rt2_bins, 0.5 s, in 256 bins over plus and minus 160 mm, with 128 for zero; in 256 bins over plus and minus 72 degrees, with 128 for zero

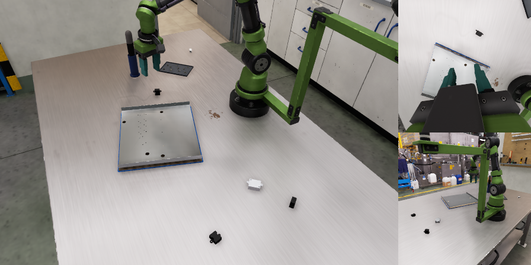R 366 -153 185, 3 -9 -100, -95 -31 0, 45. Camera 634 802 752, -33 -66 -67, -90 44 0

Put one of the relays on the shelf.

0 105 82 63 125 127 81 133
